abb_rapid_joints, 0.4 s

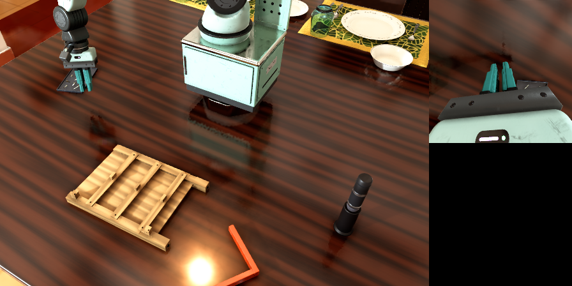R joints 59 51 -2 109 35 26 52, 263 -399 73, 19 13 -97, 57 -82 0, 13. Camera 919 451 813, -61 -34 -71, -49 87 0
MoveAbsJ [59.3,50.9,-2.1,108.9,35.3,25.6,52.1], vmax, fine, tool0;
g_MoveTo 12.5;

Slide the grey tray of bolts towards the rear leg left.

MoveAbsJ [53.8,55.5,-14.2,102.0,31.4,26.8,66.5], vmax, fine, tool0;
